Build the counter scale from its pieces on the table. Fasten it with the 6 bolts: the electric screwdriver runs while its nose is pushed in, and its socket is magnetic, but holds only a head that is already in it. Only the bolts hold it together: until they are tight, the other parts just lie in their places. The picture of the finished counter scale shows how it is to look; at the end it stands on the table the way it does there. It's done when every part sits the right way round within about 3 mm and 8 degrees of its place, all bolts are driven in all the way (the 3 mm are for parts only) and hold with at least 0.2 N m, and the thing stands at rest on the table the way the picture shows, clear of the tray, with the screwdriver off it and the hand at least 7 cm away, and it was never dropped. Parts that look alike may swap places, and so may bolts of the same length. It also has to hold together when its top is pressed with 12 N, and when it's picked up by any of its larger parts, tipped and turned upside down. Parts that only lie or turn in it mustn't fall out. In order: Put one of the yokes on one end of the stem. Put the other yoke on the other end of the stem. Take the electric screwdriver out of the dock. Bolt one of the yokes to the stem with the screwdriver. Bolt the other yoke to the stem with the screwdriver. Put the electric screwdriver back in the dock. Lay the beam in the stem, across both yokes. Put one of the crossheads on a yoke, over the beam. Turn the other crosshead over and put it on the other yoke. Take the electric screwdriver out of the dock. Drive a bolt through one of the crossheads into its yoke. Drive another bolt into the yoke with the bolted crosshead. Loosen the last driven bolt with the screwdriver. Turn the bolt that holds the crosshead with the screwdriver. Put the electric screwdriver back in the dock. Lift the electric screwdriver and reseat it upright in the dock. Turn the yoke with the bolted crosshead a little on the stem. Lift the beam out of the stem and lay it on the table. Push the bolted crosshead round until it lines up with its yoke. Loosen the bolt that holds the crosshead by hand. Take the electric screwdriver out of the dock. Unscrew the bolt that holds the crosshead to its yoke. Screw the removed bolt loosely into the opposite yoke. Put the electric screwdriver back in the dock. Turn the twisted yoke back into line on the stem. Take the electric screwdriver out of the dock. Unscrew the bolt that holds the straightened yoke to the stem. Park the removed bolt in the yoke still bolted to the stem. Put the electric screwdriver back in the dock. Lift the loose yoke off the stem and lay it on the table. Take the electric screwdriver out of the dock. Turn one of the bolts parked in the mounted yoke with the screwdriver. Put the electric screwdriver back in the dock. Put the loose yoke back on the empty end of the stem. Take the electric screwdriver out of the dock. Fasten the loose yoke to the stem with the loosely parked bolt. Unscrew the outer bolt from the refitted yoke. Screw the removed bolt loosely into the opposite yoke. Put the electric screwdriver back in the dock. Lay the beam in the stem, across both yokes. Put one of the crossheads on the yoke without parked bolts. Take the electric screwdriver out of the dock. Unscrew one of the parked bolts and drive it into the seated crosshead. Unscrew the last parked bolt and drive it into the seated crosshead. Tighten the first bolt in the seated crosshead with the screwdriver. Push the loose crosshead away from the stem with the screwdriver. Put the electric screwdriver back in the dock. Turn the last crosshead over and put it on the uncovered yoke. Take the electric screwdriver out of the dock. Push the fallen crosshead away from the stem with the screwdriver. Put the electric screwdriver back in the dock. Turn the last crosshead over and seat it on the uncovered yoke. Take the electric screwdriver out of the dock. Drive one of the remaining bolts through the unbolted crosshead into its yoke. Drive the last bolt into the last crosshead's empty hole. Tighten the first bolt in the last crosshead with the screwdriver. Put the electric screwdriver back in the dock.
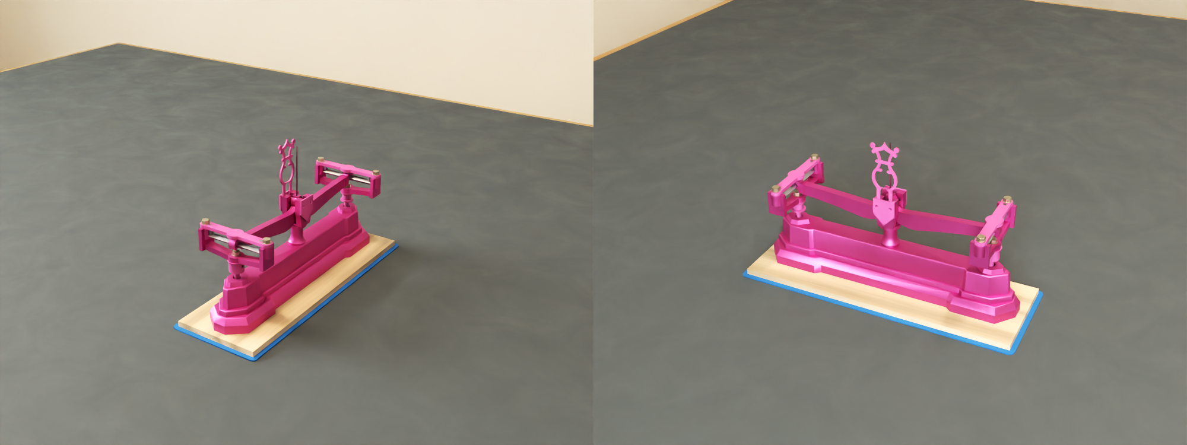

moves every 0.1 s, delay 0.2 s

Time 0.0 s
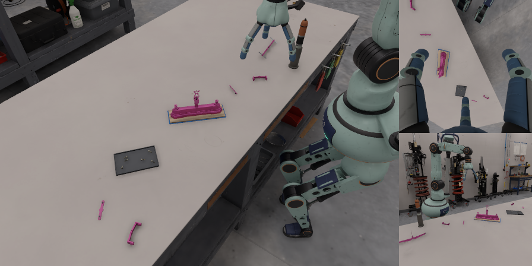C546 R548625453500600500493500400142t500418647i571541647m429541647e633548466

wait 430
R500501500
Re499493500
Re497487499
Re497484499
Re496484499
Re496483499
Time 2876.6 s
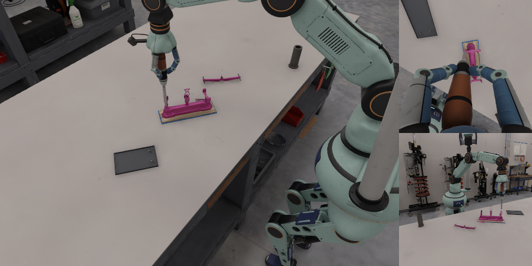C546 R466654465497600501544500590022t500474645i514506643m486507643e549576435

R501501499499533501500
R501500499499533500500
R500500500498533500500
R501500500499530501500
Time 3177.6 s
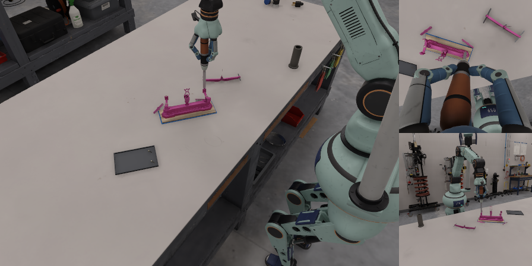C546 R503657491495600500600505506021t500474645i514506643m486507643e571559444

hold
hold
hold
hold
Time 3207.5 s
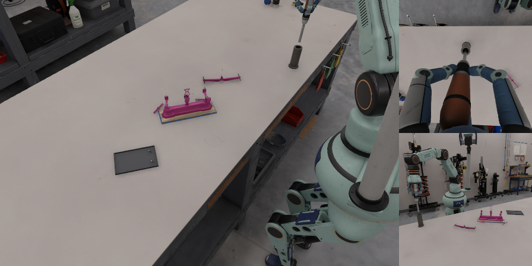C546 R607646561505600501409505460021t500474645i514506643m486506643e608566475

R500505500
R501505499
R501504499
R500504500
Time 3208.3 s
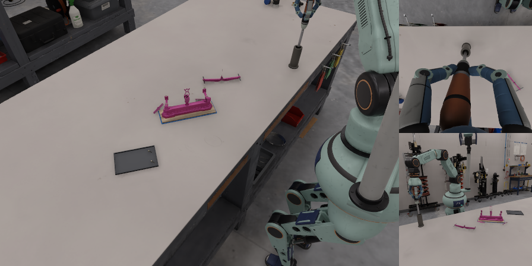C546 R608652561505600501409505460021t500474645i514506643m486506643e608567476

R500504500
R500504500
R500504500
R500503500
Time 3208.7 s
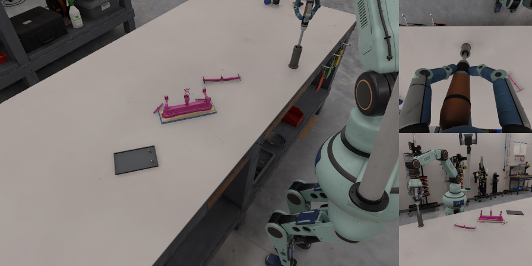C546 R608654560505600501409505460021t500474645i514506643m486506643e608567476

hold
R499500500500501500500
hold
R500499499
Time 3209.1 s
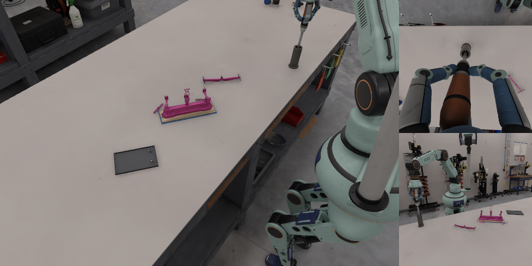C546 R608655561505600501408505460021t500474645i514506643m486506643e608568476

hold
hold
hold
hold
hold
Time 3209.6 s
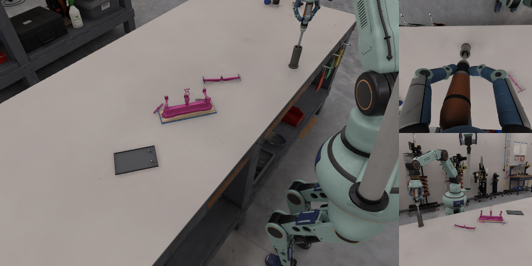C546 R608655560505600501408505460021t500474645i514506643m486506643e608567476

hold
R500502500
R500506500
R500512500
R500518500
R500523500
R501525500
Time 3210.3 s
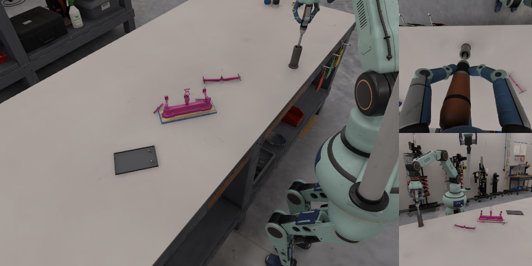C546 R608659560505600501408505460021t500474645i514506643m486506643e608569477

R501524499
R500519500
R500513500
R500509499
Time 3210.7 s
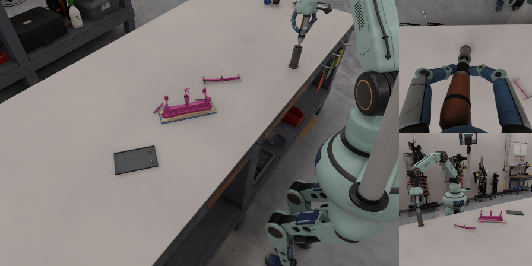C546 R608670560505600501408505460021t500474645i514506643m486506643e608572480

hold
R500500500
hold
hold
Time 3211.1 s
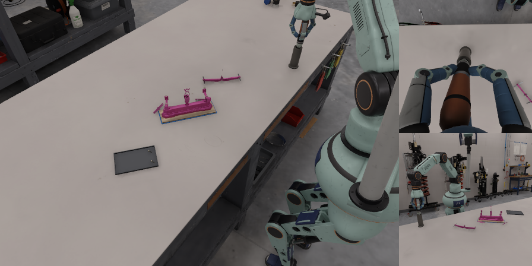C546 R608674560505600501408505460021t500474645i514506643m486506643e608573481

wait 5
R500500500
R499502500
R499503500
R500504500t500530483
R500504500
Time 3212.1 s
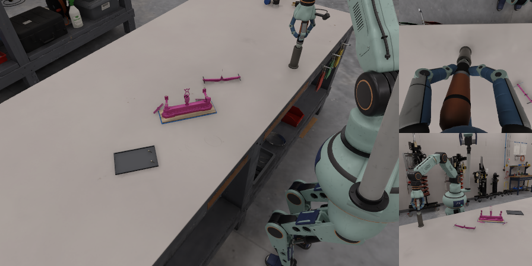C546 R608675560505600501408505460021t500474645i514506643m486506643e607574481

R500504501t500529484
R500505501
R500505500t500530483
R500498500
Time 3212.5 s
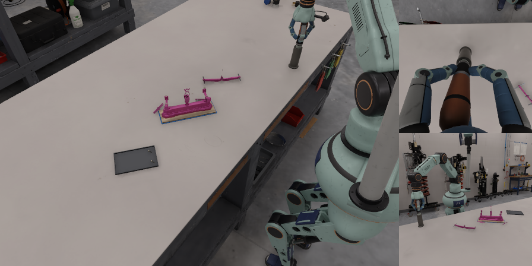C546 R608677561505600501408505460021t500474645i514506643m486506643e607575482

Rt500529484
hold
Rt500530483
hold
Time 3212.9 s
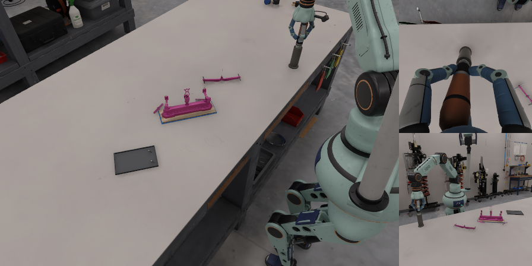C546 R608676561505600501408505460021t500474645i514506643m486506643e607575482

hold
Rt500529484
hold
Rt500530483
hold
R500500500t500518492i487489491m513489491
Rt500502499i499499499m501499499
Rt500498500i501501500m498501500
Rt500496500i503501500m497501500
Rt500491500i512507501m488507501
Rt500486501i518511502m482511502
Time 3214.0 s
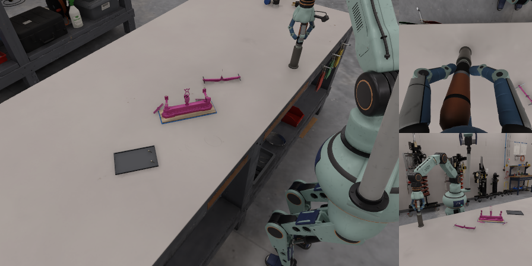C546 R608676561505600501408505460027t500471645i516508643m484508644e607575482

Rt500492501i514509502m486509502
Rt500499501i507505502
Rm497502501
Ri501501501
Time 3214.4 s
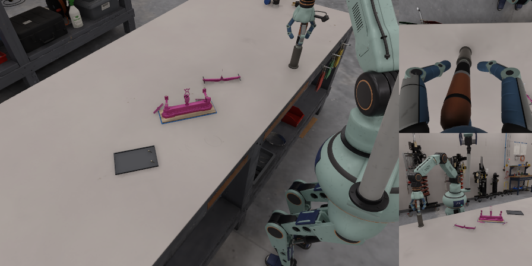C546 R608676561505600501408505460059t500461646i532518646m468518646e607575482

R500499500
R500497500
R501493501
R501487500
R500479500
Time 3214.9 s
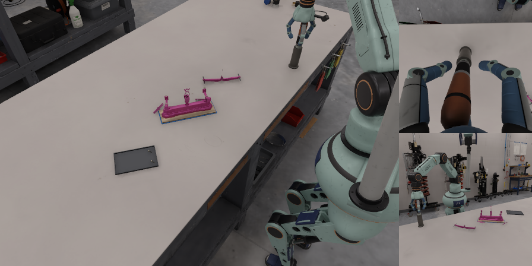C546 R608675561505600501408505460059t500462647i533518647m467519646e608574481

R499472500
R499467500
R500462501
R500462501
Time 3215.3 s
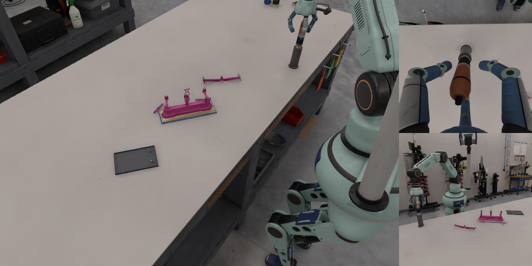C546 R607665561505600502408505460059t500462647i533518647m467519646e608570478

R501465500
R501473499
R500481500
R500489500
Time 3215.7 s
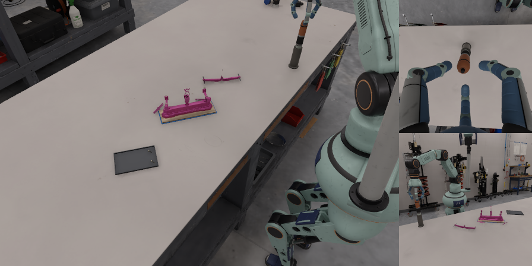C546 R608649561505600502408505460059t500462647i533518647m467519646e608566475

R500496500
hold
hold
R500500500
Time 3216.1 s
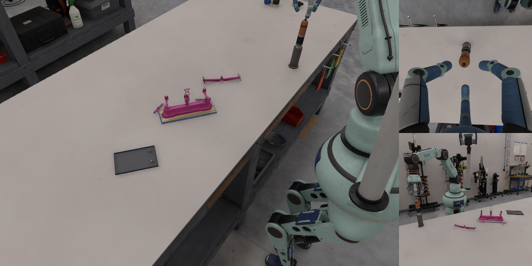C546 R608645561505600502408505460059t500462647i533518647m467519646e609566474

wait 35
R500500500500501500500t500493500i506504500m494504500
R499499500500504500500
R498499499500509500500t500493500i506504500m494504500
R496499497500517501500t500485500i514508500m486508500
R494498496500523501500t500493500i507504500m493504500
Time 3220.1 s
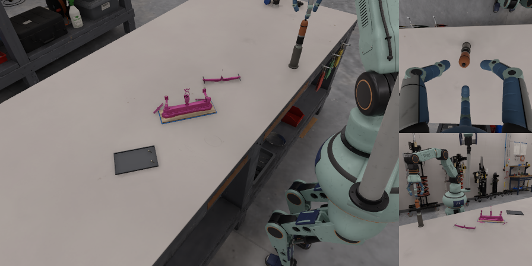C546 R607645561505600501407505465071t500456647i537522647m462522646e608566474

R492499494500528501500t500485500i514508500m487508500
R489500492499531501500t500493500i506504500m494503500
R485501490499533501500t500483500i514508500m486508500
R480502489498533500500t500480500i519511499m480511500
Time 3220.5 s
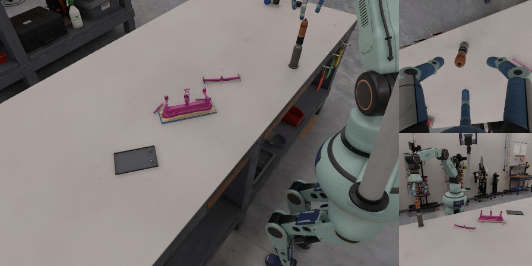C546 R604645558504600499400504502100t500442647i550529647m450529647e607565473

R475503486497532500500
R472506483496533500500t500492500
R469508480496532499500t500495499
R465509477495531498500t500498499
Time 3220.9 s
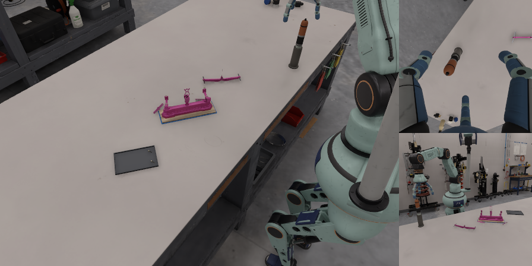C546 R595646552502600495413505550142t500421647i569540647m430540647e603564471

R461510476495531497500
R459510476495530496500
R458510475494529496500
R458511473494528495500
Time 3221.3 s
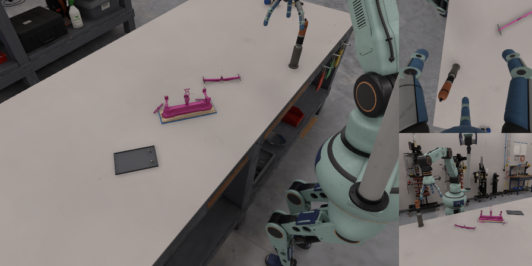C546 R579650542502599487447513584142t500418646i570541646m429541647e596563469

R458513474495527494500
R459513475496525494500
R459514476496525494500
R458514475496525493500
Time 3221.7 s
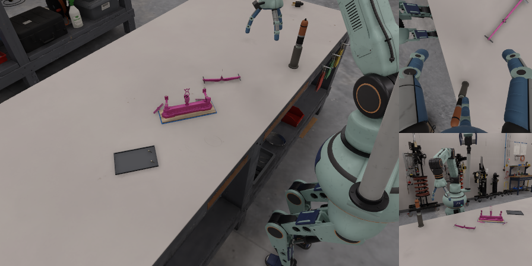C546 R560655530504597478487522597142t500418646i570541646m429541647e588566467

R458514474497525492500
R457515472498526491500
R457516473498527490500
R459517475498527490500
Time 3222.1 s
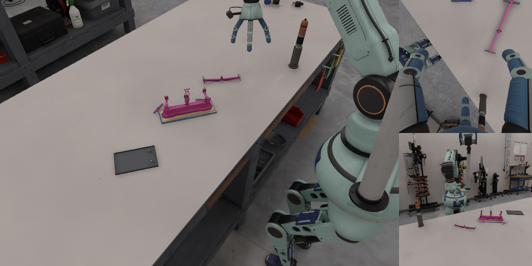C546 R542661518506596472527526593142t500418646i570541646m429541647e578570466

R461518476499528489500
R463518477500529489500
R466517478501530488500
R471515480501531488500
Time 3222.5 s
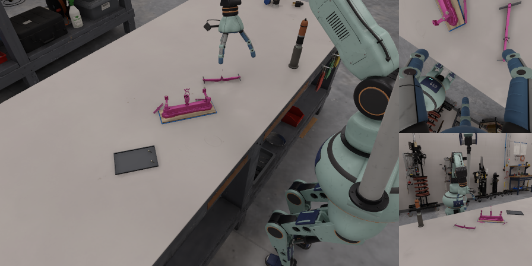C546 R524669507510594467566519573142t500418646i570541646m429541647e568578465

R475514483501531488500
R480513486502530488500
R484512489502531488500
R488510493502530488500
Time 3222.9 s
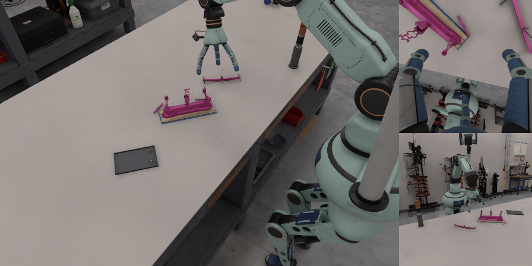C546 R513675499512593464591504540142t500418646i570541646m429541647e562583464

R491508496502526489500
R493505497502521492500
R496503498501515494500
R499502498500509496500
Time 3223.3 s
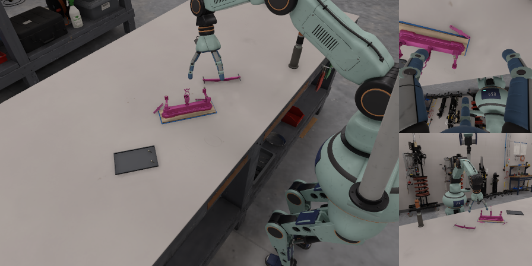C546 R507679495512592462598484493142t500418646i570541646m429541647e558589464

R500501499500504499500
hold
R500500500500500500500
hold
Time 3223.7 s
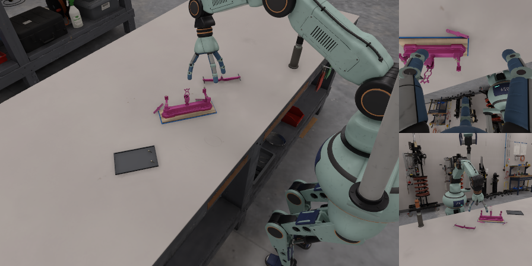C546 R506680495512591461596480482142t500418646i570541646m429541647e558590464

hold
hold
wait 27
R500502499
R501505498
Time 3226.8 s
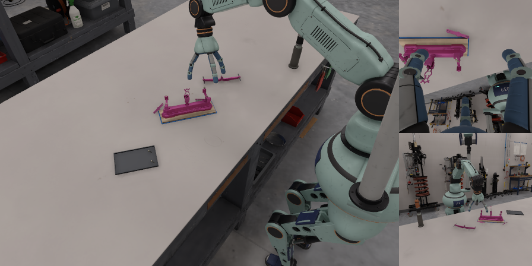C546 R506680495512591461596480482142t500418646i570541646m429541647e558590464

R502508497
R502511496
R503514495
R503515493
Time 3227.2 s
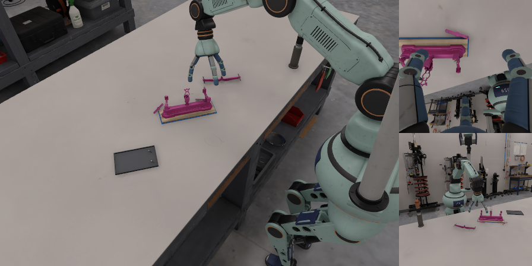C546 R507684493512591461596480482142t500418646i570541646m429541647e558590464

R502516493
R502517493
R503517493
R503516493
